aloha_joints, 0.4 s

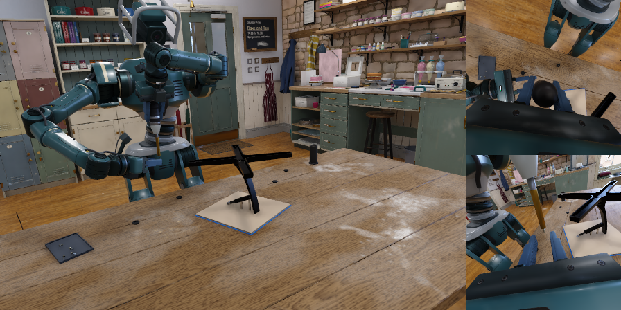R joints 64 51 -88 79 -23 80 -109, 406 -148 214, -40 89 -22, 91 41 0, 26. L joints 98 -13 -83 52 -62 106 76, 395 -129 364, -43 -4 -90, -8 100 -1, 34. Torso joints 447. Base. Camera 1445 -425 515, -84 47 -27, 50 86 -6
[1.710, -0.221, -1.457, 0.912, -1.077, 1.844, 1.320, 0.31, 1.115, 0.889, -1.537, 1.382, -0.398, 1.401, -1.910, 0.24, 0.447, 0.000, 0.000, 0.000]

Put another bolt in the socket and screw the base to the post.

[1.705, 0.018, -1.450, 1.093, -1.058, 1.764, 1.542, 0.00, 1.233, 0.960, -1.567, 1.438, -0.585, 1.388, -1.824, 0.33, 0.447, 0.000, 0.000, 0.000]
